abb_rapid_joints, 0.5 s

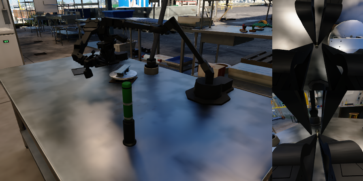R joints 38 43 73 86 79 65, 364 25 142, -50 86 -15, 87 50 -1, 3. L joints 56 38 44 0 98 -5, 357 34 164, 0 0 -100, -87 -50 0, 18. Camera 915 945 438, -58 -71 -40, -77 64 -3
T_ROB_R: MoveAbsJ [38.4,43.1,73.5,86.2,78.9,64.8], vmax, fine, tool0;
T_ROB_R: g_MoveTo 2.9;
T_ROB_L: MoveAbsJ [55.8,38.0,44.3,0.0,98.1,-4.5], vmax, fine, tool0;
T_ROB_L: g_MoveTo 18.5;

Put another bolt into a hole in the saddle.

T_ROB_R: g_MoveTo 0.0;
T_ROB_L: MoveAbsJ [55.6,37.9,44.4,-0.1,98.0,-4.6], vmax, fine, tool0;
T_ROB_L: g_MoveTo 0.0;
